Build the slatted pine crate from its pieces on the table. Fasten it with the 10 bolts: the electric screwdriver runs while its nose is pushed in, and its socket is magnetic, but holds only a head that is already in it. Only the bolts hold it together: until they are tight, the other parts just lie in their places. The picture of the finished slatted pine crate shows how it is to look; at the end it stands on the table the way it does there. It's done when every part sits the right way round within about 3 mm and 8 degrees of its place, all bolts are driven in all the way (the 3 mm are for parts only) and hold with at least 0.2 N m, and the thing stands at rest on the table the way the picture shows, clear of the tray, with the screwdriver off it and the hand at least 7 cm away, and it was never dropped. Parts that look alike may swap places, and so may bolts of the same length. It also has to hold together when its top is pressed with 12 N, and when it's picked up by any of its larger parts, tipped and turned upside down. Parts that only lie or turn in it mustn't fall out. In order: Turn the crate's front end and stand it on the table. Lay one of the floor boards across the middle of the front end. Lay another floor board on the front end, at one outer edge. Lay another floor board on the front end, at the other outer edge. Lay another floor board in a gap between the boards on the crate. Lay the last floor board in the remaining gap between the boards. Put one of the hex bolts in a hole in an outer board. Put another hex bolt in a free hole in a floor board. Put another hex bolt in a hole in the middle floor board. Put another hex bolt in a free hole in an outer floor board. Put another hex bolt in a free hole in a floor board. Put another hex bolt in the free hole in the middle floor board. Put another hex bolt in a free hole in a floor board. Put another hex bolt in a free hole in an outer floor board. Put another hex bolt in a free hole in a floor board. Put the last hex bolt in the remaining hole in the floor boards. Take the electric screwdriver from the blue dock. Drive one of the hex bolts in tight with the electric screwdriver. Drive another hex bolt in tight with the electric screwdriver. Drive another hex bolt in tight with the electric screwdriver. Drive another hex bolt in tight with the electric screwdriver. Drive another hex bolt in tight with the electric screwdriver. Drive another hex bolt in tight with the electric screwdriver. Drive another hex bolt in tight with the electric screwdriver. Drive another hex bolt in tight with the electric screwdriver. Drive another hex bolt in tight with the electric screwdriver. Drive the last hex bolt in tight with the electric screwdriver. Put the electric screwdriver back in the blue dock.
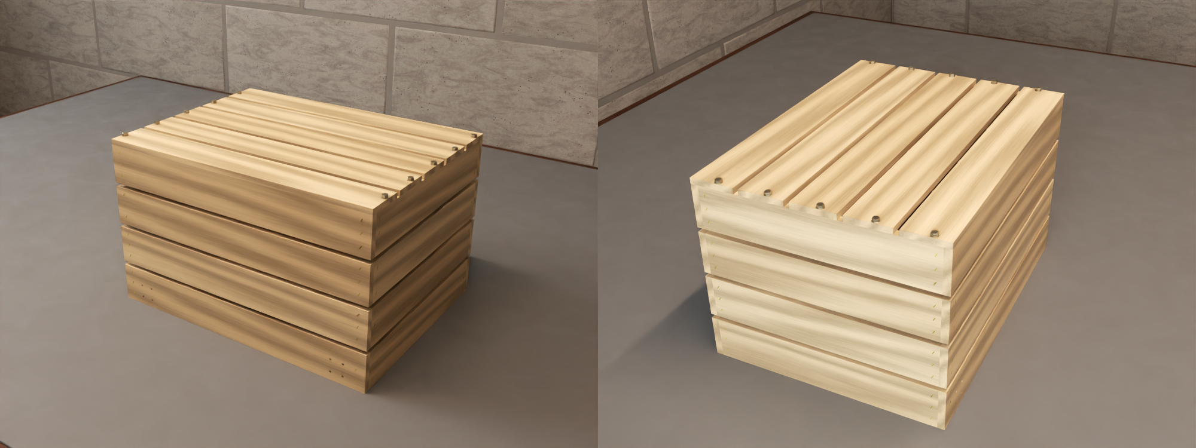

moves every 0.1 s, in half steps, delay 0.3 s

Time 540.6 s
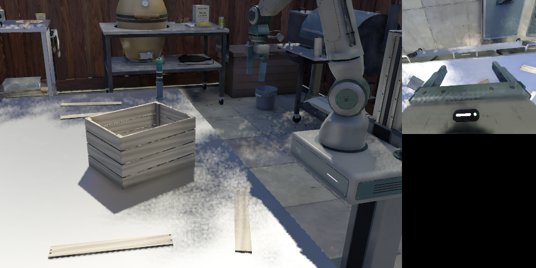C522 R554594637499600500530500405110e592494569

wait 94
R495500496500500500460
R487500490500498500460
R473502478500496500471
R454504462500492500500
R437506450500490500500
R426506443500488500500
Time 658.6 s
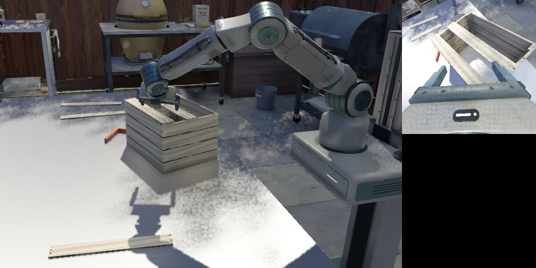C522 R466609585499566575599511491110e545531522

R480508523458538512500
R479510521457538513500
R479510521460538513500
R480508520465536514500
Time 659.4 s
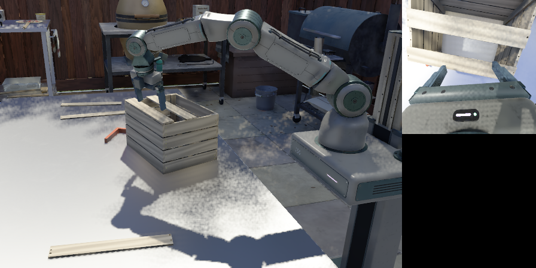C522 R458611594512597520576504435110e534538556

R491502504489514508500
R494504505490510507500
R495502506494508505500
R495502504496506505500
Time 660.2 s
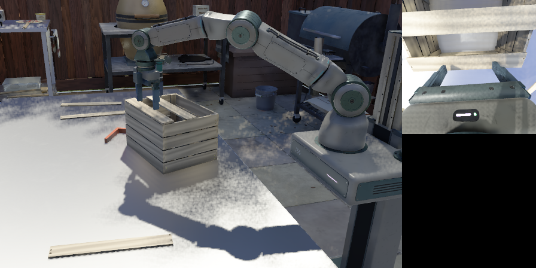C522 R454612597501600501561500421110e535540567

R500500500498502501500
R500500500
hold
hold
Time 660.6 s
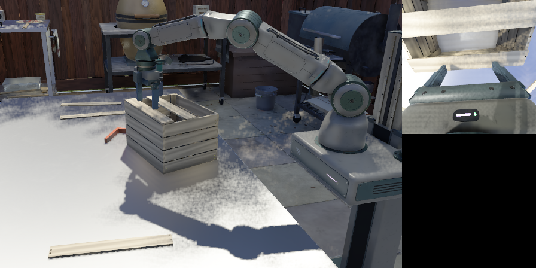C522 R453612597500600499559499419110e535539567

R500500500
hold
hold
hold
R500500500
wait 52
R500502500
R500510503
R501518504
R502520506
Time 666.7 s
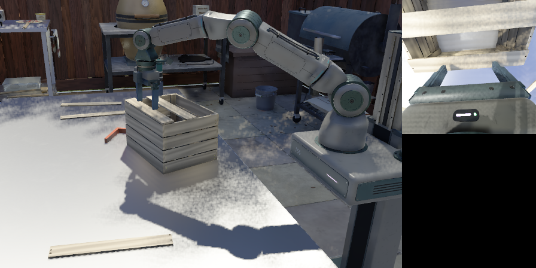C522 R453613597499600499558499419110e535540568

R501516504
R500512503
R501510502
R501506502
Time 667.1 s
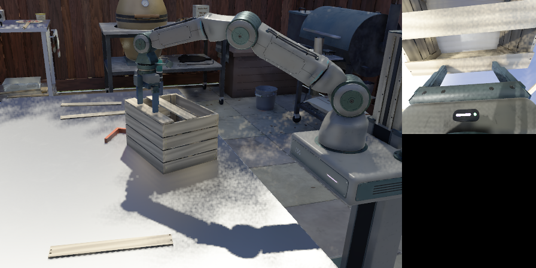C522 R453616598499600499558499419110e535540568

R500508500
hold
R500506497
R499506496
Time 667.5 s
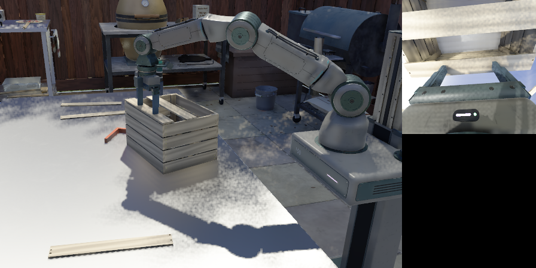C522 R453617599499600499558500419109e534541568

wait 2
R498508497
hold
R498508494
hold
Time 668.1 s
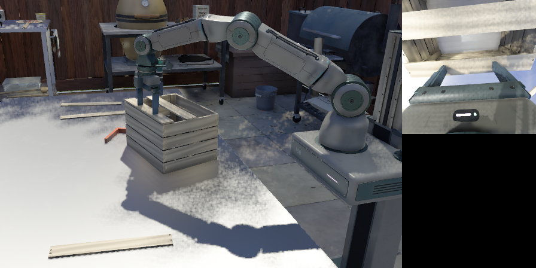C522 R453617599499600500558500419110e534541568

R501508494
R502506496
hold
R499506496
hold
